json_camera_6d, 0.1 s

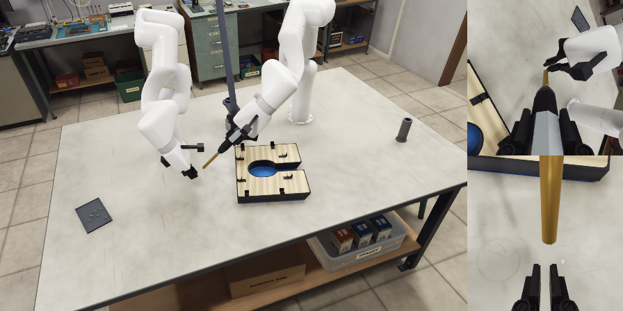R -162 64 1216, 46 64 62, 14 63 -76, 10. L 4 -67 1136, -65 63 43, -74 -66 -14, 30. Camera 923, -6 -77 -64
{"right": {"position": [-0.162, 0.064, 1.216], "rotation": [0.877, -0.436, -0.201, 0.140, 0.632, -0.762], "gripper": 0.010}, "left": {"position": [0.004, -0.067, 1.136], "rotation": [-0.190, 0.409, -0.893, -0.738, -0.659, -0.144], "gripper": 0.030}}

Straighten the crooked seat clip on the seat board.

{"right": {"position": [-0.161, 0.065, 1.214], "rotation": [0.861, -0.458, -0.222, 0.140, 0.632, -0.762], "gripper": 0.010}, "left": {"position": [0.001, -0.064, 1.137], "rotation": [-0.190, 0.408, -0.893, -0.737, -0.660, -0.145], "gripper": 0.000}}
